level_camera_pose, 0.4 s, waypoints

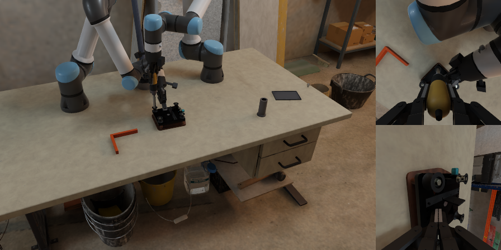R -112 895 1406, 24 69 -68, 23 -72 -65, 0. L -159 725 1387, -5 100 4, 44 -2 90, 34. Camera 1715, 1 59 81, 100 -1 0
R472724601524569432523428435000 L460681597495600504544498590034

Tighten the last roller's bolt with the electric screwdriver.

R472725601524569432524428435000 L460682597494600505544498590024
